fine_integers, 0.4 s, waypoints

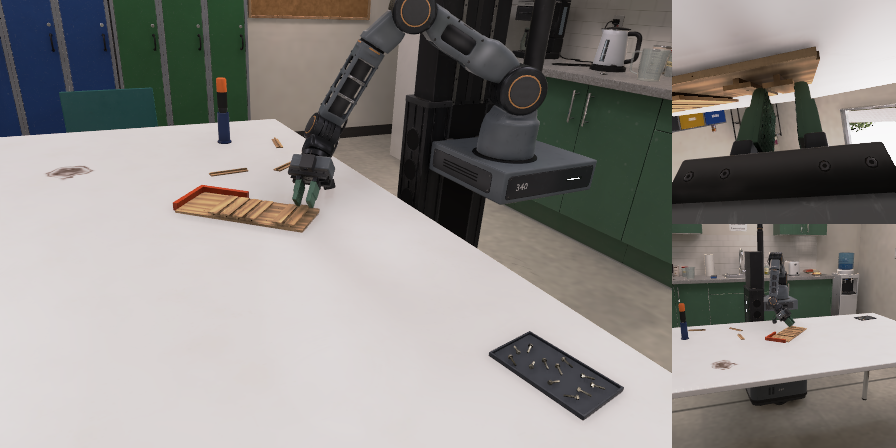R -19 -516 39, 54 -48 -69, 68 74 2, 22. Base. Camera 991 -933 469, -82 41 -41, 43 90 3
-1874,-51586,3869,8652,21908,-3442,2166,0,0,0

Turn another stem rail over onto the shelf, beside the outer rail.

-1875,-51585,3870,8626,21851,-3481,3666,-2,-2,7
